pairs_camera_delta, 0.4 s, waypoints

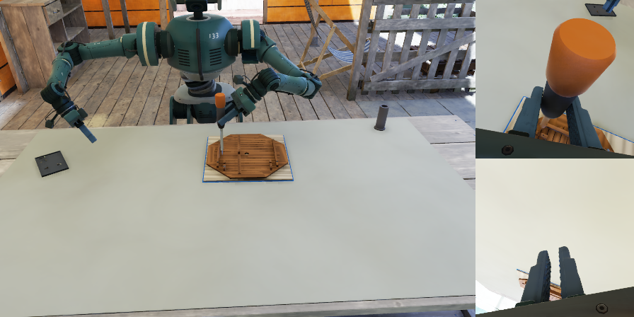R -543 -73 1366, 57 77 29, -34 -11 94, 12. L -56 -136 1254, -77 61 19, -22 -54 81, 29. Base. Camera 793, -1 -83 -55

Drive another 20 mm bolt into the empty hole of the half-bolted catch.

R: position x=-94 y=+12 z=+11 rotation rx=+0.0 ry=-12.9 rz=+10.8 | L: position x=+8 y=+21 z=+11 rotation rx=+0.3 ry=+0.6 rz=-0.2 grip=-29 | base forward=+0 left=+0 turn_left=+0.0
